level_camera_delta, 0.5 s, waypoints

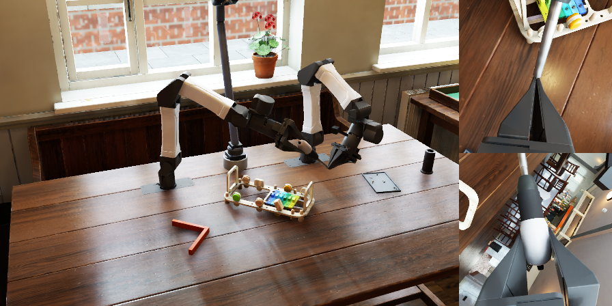R 249 734 1542, 87 27 -41, 47 -70 55, 34. L 356 841 1604, -47 78 -42, -58 8 81, 2. Camera 952, 0 44 90, 100 1 0

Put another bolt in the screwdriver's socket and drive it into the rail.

R499499499484482491490 L500499497515519510498
